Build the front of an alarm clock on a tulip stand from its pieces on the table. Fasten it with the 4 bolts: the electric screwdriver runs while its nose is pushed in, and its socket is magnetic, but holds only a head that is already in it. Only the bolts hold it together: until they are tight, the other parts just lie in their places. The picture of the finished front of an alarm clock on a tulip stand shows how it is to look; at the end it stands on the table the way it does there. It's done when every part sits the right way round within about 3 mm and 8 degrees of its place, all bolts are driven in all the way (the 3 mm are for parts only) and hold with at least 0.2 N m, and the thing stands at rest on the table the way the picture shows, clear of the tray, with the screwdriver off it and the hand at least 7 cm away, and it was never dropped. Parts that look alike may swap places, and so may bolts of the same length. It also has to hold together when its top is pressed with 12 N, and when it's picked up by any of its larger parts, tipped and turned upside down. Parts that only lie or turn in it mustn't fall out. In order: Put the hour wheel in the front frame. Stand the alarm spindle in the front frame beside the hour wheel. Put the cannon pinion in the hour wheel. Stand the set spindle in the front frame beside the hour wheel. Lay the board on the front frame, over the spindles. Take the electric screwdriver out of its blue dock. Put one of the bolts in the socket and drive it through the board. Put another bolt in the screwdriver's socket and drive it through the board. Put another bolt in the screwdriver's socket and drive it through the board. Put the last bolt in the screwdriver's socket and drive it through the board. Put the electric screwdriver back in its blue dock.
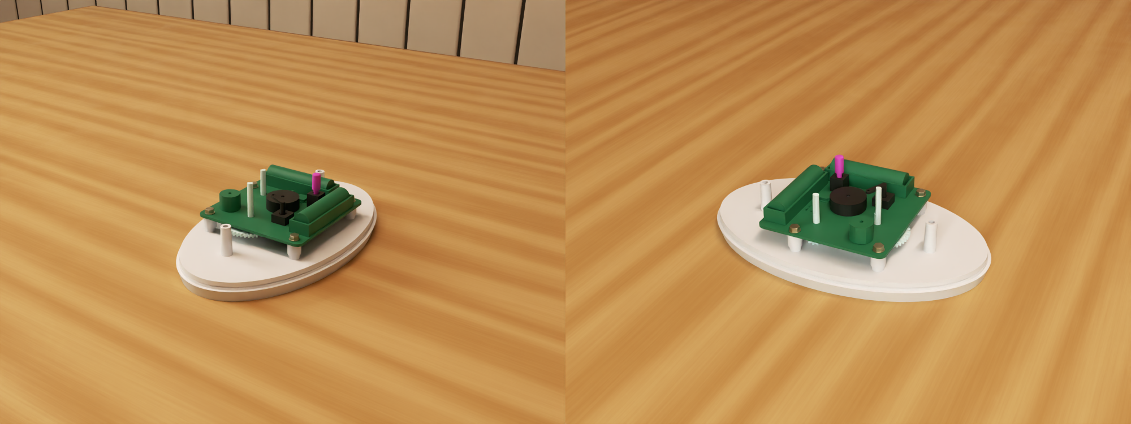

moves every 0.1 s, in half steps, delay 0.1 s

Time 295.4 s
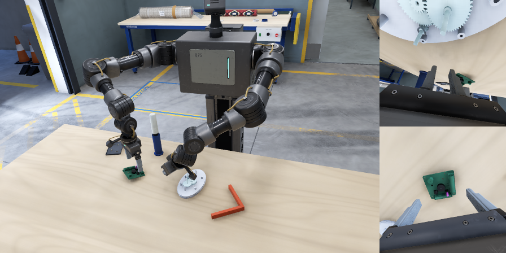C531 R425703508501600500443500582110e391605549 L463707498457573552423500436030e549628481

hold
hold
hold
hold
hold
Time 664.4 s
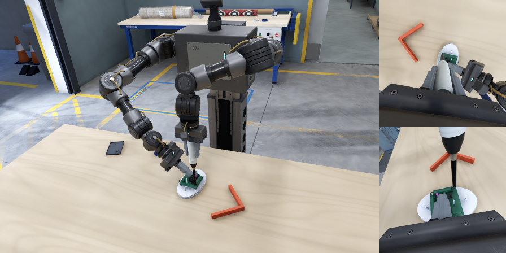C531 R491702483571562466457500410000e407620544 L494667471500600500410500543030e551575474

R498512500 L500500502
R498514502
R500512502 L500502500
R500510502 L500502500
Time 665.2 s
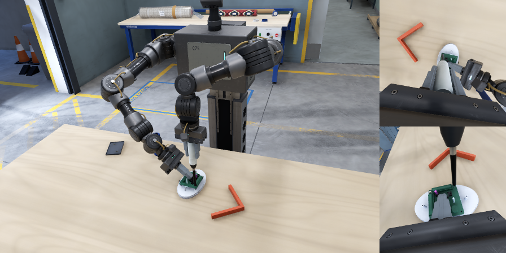C531 R491705483571561466457500410000e408623544 L494668472500600500410500543030e551576474

hold
L500502500e498494500
hold
L500502500
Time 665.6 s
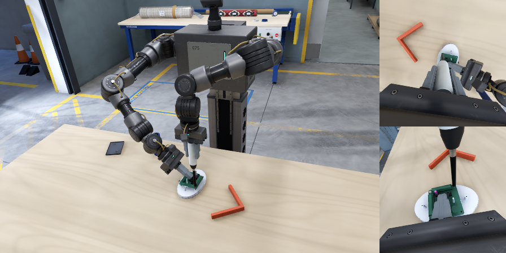C531 R490705482571561466457500410000e408623544 L494669471500600500410500543030e550575474

hold
hold
L500498500
hold
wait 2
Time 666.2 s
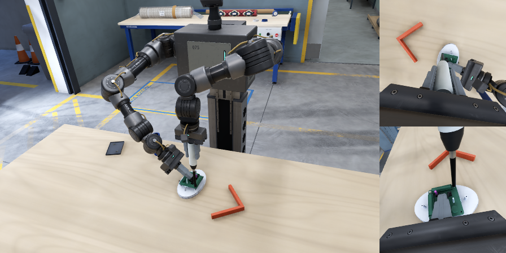C531 R491705482571561466457500410000e408623544 L494669472500600500410500543030e550576474

hold
L500500500
L500504500
L500508500
L500510500
L500510500
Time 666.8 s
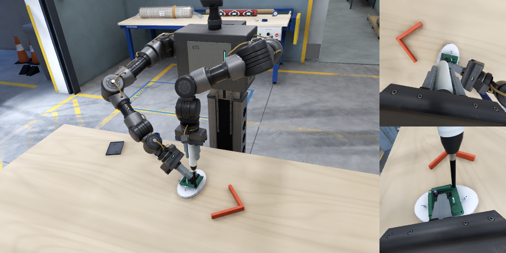C531 R491705482571561466457500410000e408623544 L494671472500600500410500543030e550577474

L500508500
R500506502502500502500 L500510500
L500508498
hold
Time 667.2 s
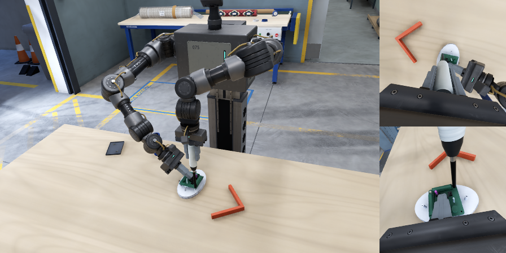C531 R491705483571561466457500410000e408623544 L494671472500600500410500543030e550577474

hold
R498506500 L502508500
hold
L500508500
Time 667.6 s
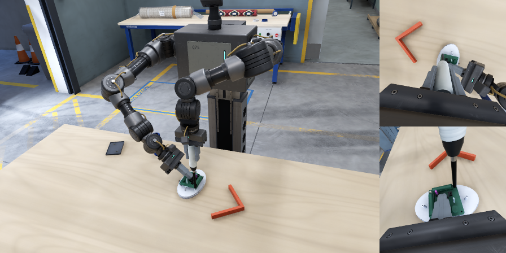C531 R490705483571561466457500410000e408623544 L493671472499600500410499543030e551577473

L504510499
hold
hold
hold
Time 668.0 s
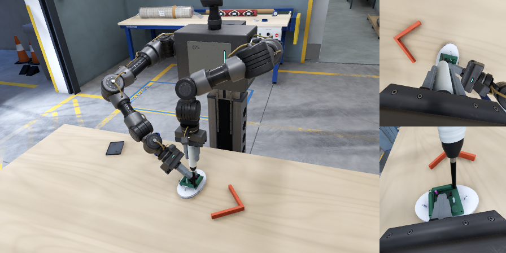C531 R490705483571561466457500410000e408623544 L493672472499600500410499543030e550578473

hold
L506512499
L504508499
L504508499500500498490
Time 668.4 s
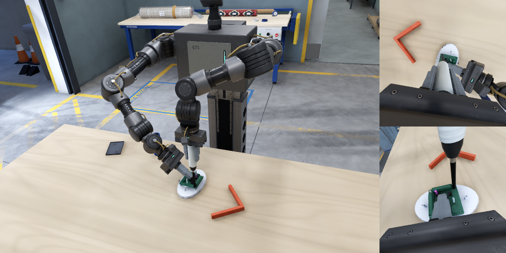C531 R490705483571561466457500410000e408623544 L493672472499600500410500543030e550578473

L504508499500500498490
L504510499500502498490
L502510500
L500508500
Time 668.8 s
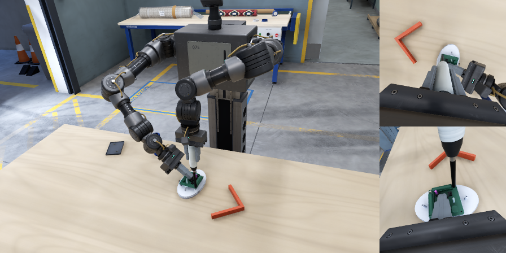C531 R491705483571562466457500410000e408623544 L494672471501600499410501543030e550578474

hold
L498508502
hold
hold
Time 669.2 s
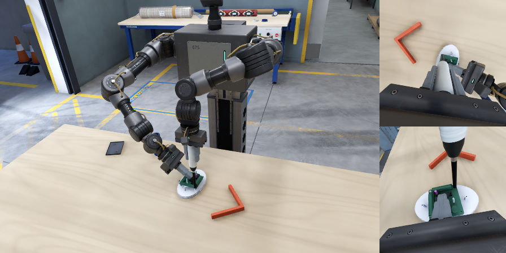C531 R491705483571561466457500410000e408623544 L494672472500600499410500543030e550578473

L502510500
hold
hold
hold
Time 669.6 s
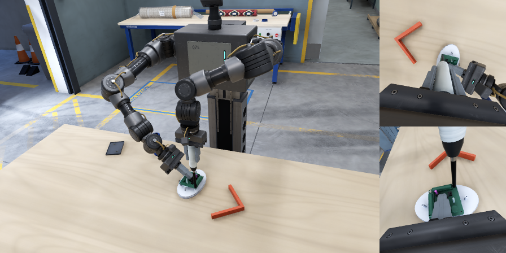C531 R491705483571561466457500410000e408623544 L494673471500600499410501543030e550578473

L502510500
hold
L500508500
hold
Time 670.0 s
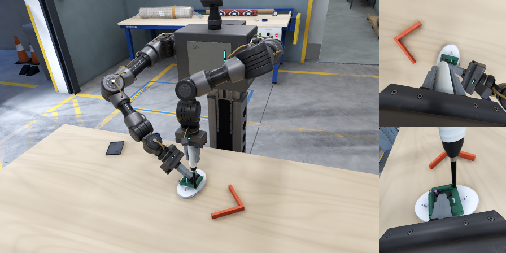C531 R491705483571561466457500410000e408623544 L494673471500600499410500543030e550578473

hold
L502510500
hold
hold
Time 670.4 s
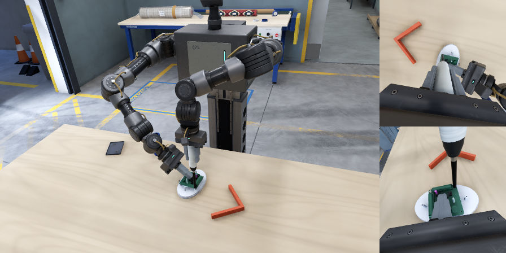C531 R490705483571561466457500410000e408623544 L494673472500600499410500543030e550578473

hold
hold
hold
hold
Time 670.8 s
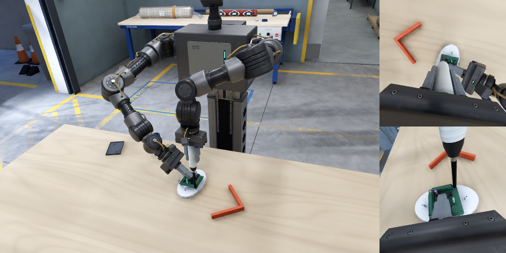C531 R491705483571561466457500410000e408623544 L494673472500600499410500543030e550578473

hold
hold
Le519616475
hold
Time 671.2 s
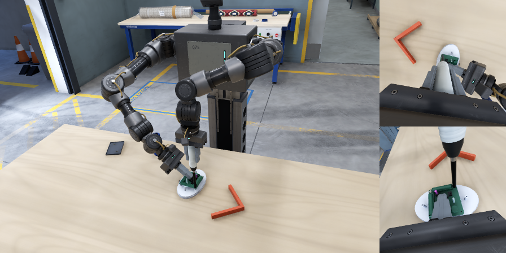C531 R491705483571561466457500410000e408623544 L493673472500600498410500543030e551584472

L507506496
L507502494e500502500
L500500500
L498498502e498484502
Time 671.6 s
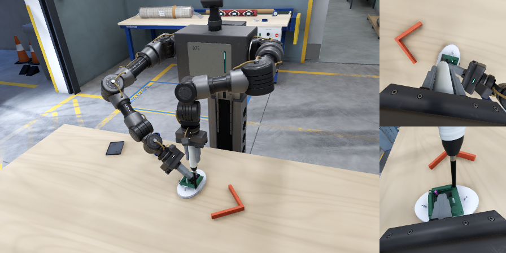C531 R491705483571561466457500410000e408623544 L494672471500600499410501543030e552591470

L500498502
hold
hold
L500500500
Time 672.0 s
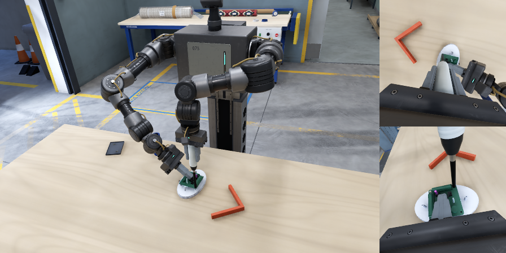C531 R491705483571561466457500410000e408623544 L494672472500600500410500543030e552589471

hold
hold
hold
hold
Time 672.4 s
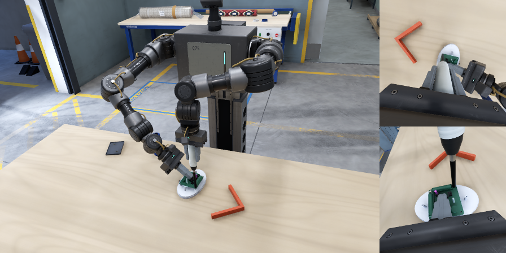C531 R491705483571561466457500410000e408623544 L494672472500600500410500543030e552589471

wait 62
L500496500
L500484500e498476502
L500466500e501454506
L506450501e506440509
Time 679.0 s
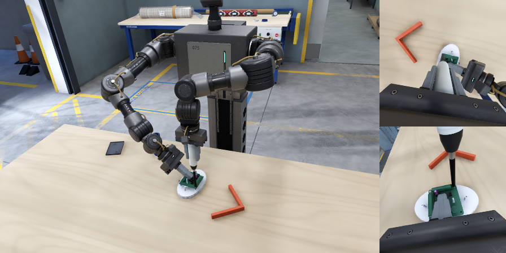C531 R490705482571561466457500410000e408622544 L494669471500600500410500543030e552585471

R500504502 L515444501e516434509
R498492502501502504500 L528438498e529424510
R497480503504500507500 L539442500e537424513
R489472504507500513500 L546450503e541436512
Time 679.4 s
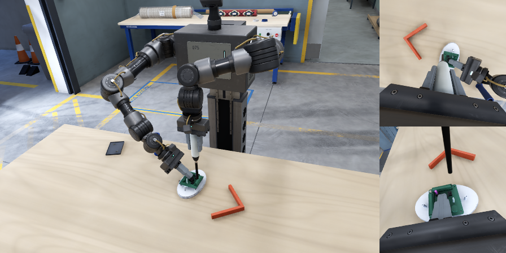C531 R490704483570563467457500410000e408620544 L499658472500600500410500543030e558570473

R482476510511500522500 L542460503
R470492514516500536500 L529474502
R459506519522498544500 L515486501
R453514520525498552500e549434461 L506494499
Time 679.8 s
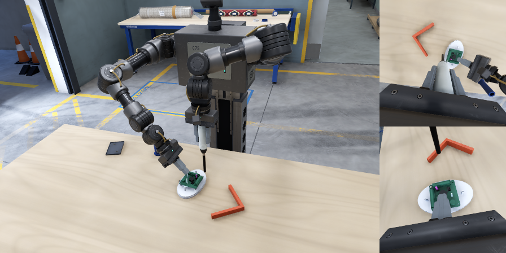C531 R484701486554580474457500410000e411607539 L505652472500600500410500543030e564564474

R449514521526500556526 Le498494502
R450514525526500556500e574452456
R452508523526500554500
R458514523522500546500e575488466
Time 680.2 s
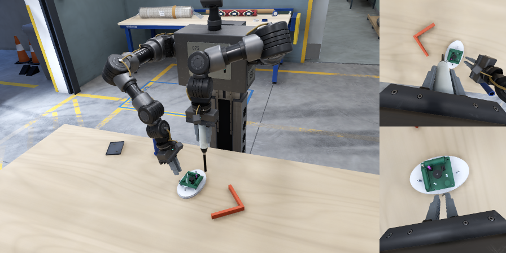C531 R474704490520598491457500410026e425597530 L506652472500600500410500543030e564564474

R464508516518500539500e560498475
R476506511512500526500 Le498498498
R487500507507500515500
hold
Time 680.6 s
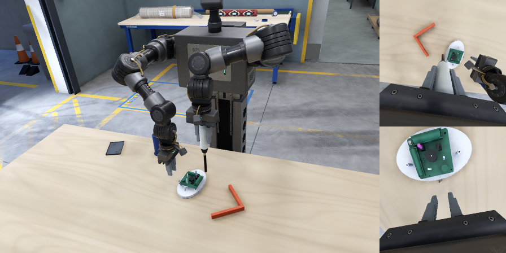C531 R468705492500600500457500410026e434595527 L505651472500600500410500543030e564563474

hold
hold
hold
hold
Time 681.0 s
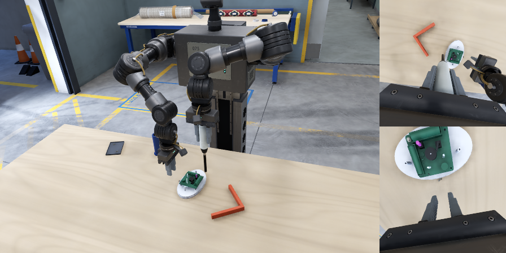C531 R468705493499600500457500410026e435596526 L505652472500600500410500543030e564564474

R500498500
hold
hold
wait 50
R502502500500500500496
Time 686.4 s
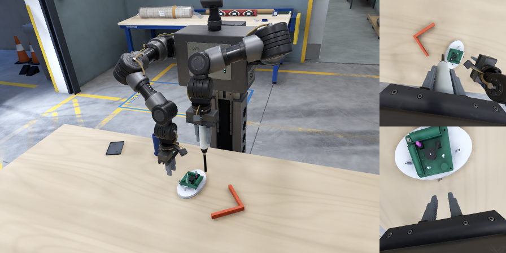C531 R468705493499600500457500410026e435596526 L505652472500600500410500543030e564564474

R508508498
R517514494
R522520489
R524522489
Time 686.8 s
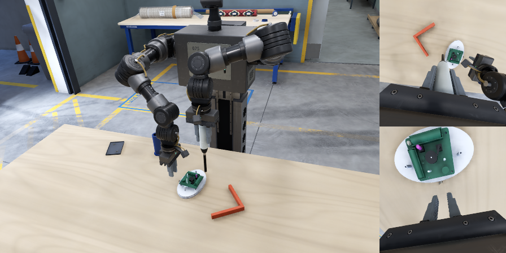C531 R471708491499600500457500410022e438598525 L505652472500600500410500543030e564564474

R521522492
R515518495
R507512496
R503506497
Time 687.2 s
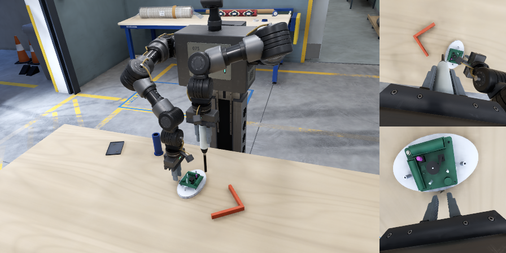C531 R474712490499600500457500410022e442602524 L506652472500600500410500543030e564564474

hold
hold
hold
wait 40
R500502500e496508501
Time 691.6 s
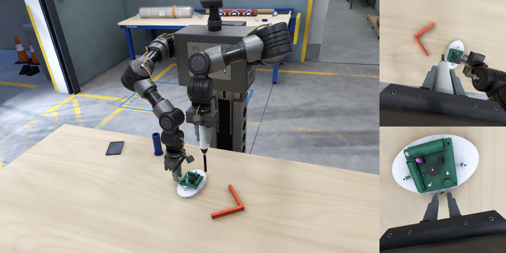C531 R475712490499600500457500410022e442602524 L505652472500600500410500543030e564564474

R500506500
R498510502e495520503
R500510500
R500512500e497520503
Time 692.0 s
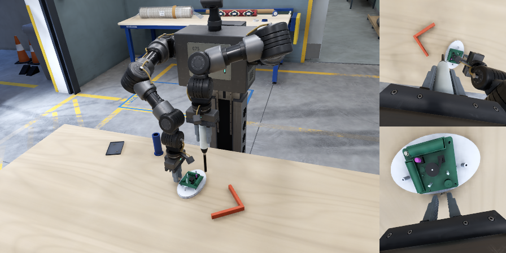C531 R475713490500600501457500410022e441605524 L505651472500600500410500543030e564564474

R500512502
R500506500
R500502498
R500502500
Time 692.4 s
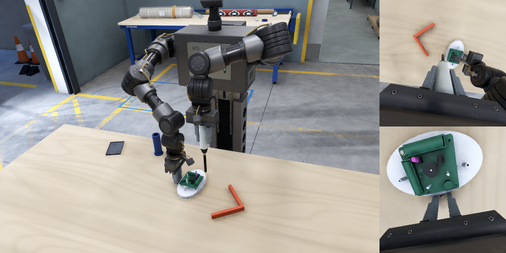C531 R475715489499600500457500410022e441608525 L505652472500600500410500543030e564564474

hold
R500500502500500500497
R500500500
R500500500500500500497
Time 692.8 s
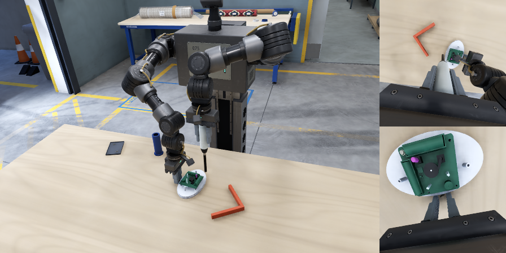C531 R475716489499600500457500410019e441608525 L505652472500600500410500543030e564564474

hold
R500500502500500500497
hold
R500500500500500500497
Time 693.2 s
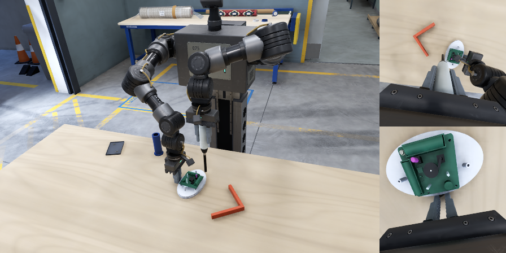C531 R475716490499600500457500410013e441608525 L505652472500600500410500543030e564564474

hold
R500500500500500500497
hold
hold
